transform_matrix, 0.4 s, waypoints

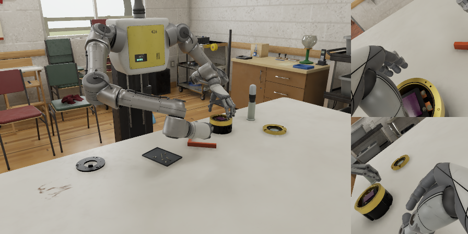R 581 -1 99, -73 54 -43, 63 77 -10, 0, tips 18 39 122, 19 62 124, 7 47 81, -11 44 72. L 470 202 95, 6 -10 -99, -100 -7 -5, 104, tips 8 20 128, 25 -122 129, 7 -122 129, -11 -123 125. Base. Camera 1480 -739 583, -78 52 -35, 56 83 -2
right matrix: -0.274 0.629 -0.727 0.581 0.340 0.771 0.539 -0.001 0.900 -0.100 -0.425 0.099; gripper: 0.000; thumb: 0.018 0.039 0.122; index: 0.019 0.062 0.124; middle: 0.007 0.047 0.081; ring: -0.011 0.044 0.072
left matrix: 0.065 -0.996 0.056 0.470 -0.992 -0.070 -0.104 0.202 0.108 -0.049 -0.993 0.095; gripper: 0.104; thumb: 0.008 0.020 0.128; index: 0.025 -0.122 0.129; middle: 0.007 -0.122 0.129; ring: -0.011 -0.123 0.125
base: 0.000 0.000 0.000

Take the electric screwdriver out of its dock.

right matrix: -0.274 0.629 -0.727 0.581 0.340 0.771 0.538 -0.001 0.899 -0.100 -0.426 0.099; thumb: 0.018 0.039 0.123; ring: -0.011 0.043 0.072
left matrix: 0.063 -0.997 0.053 0.469 -0.992 -0.069 -0.104 0.202 0.108 -0.046 -0.993 0.107; thumb: 0.008 0.020 0.127; middle: 0.007 -0.122 0.130
